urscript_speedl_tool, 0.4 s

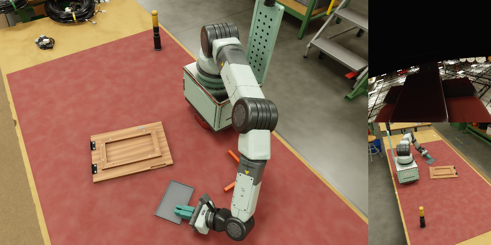R -26 909 383, -82 43 38, -42 -1 -91, 6. Camera 1690, -1 76 65, 100 1 0

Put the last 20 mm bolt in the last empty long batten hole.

speedl(in_tool([-0.015, 0.000, -0.007, 0.00, 0.00, 0.00]), a=5)
rq_move(254)
